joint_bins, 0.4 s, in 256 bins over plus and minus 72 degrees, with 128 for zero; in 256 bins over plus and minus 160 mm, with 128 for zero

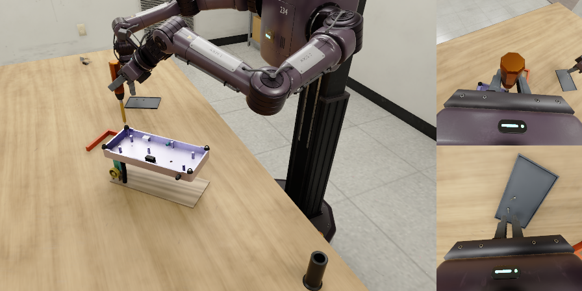R joints 75 51 -91 48 -74 1 86, 546 -484 49, 0 0 -100, -3 100 0, 10. L joints 75 21 -64 86 -57 -31 96, 655 -66 304, 62 -45 -64, -59 -81 0, 29. Torso joints 725. Base. Camera 757 924 782, -33 -73 -60, -91 41 0

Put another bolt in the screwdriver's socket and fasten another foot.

128 128 128 128 128 128 128 23 127 129 128 129 129 127 128 46 128 128 128 128
